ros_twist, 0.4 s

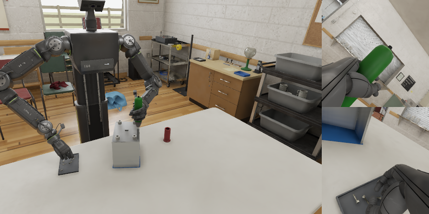R 347 -255 29, -7 28 -96, 96 28 1, 3, tips 14 28 90, 15 52 92, 5 36 62, -8 34 56, -18 33 50. L 572 -4 343, 34 -93 10, -91 -35 -22, 0, tips 13 -45 102, 17 -65 105, 3 -39 104, -10 -50 102, -24 -51 91. Base. Camera 1340 -369 791, -74 51 -44, 54 84 5

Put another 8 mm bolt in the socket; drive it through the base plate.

right_twist: {linear: {x: -0.001, y: -0.001, z: -0.010}, angular: {x: -0.03, y: 0.01, z: 0.01}}
right_gripper: {position: 0.003}
right_thumb: {thumb_x: 0.000, thumb_y: 0.000, thumb_z: 0.000}
right_index: {index_x: 0.000, index_y: 0.000, index_z: 0.000}
right_middle: {middle_x: 0.000, middle_y: 0.000, middle_z: 0.000}
right_ring: {ring_x: 0.000, ring_y: 0.000, ring_z: 0.000}
right_little: {little_x: 0.000, little_y: 0.000, little_z: 0.000}
left_twist: {linear: {x: 0.000, y: 0.000, z: 0.000}, angular: {x: 0.00, y: 0.00, z: 0.00}}
left_gripper: {position: 0.000}
left_thumb: {thumb_x: 0.000, thumb_y: 0.000, thumb_z: 0.000}
left_index: {index_x: 0.000, index_y: 0.000, index_z: 0.000}
left_middle: {middle_x: 0.000, middle_y: 0.000, middle_z: 0.000}
left_ring: {ring_x: 0.000, ring_y: 0.000, ring_z: 0.000}
left_little: {little_x: 0.000, little_y: 0.000, little_z: 0.000}
cmd_vel: {linear: {x: 0.000, y: 0.000}, angular: {z: 0.000}}
